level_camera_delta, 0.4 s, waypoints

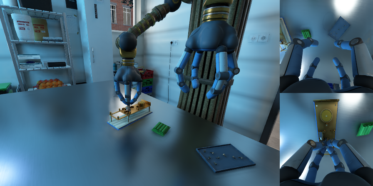R -55 247 609, -1 100 -2, 0 -2 -100, 5, tips 0 -10 178, 13 0 178, 0 14 179, -11 1 178. L 195 107 382, 0 100 0, 100 0 0, 80, tips 0 50 179, 50 0 179, 0 -50 179, -50 0 179. Base. Camera 345, 0 32 95, 100 -1 0

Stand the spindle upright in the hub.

R500506500500501500495t505521487i458505464m502456462r536503470 L500500500t500500500i500500500m500500500r500500500 B500500500
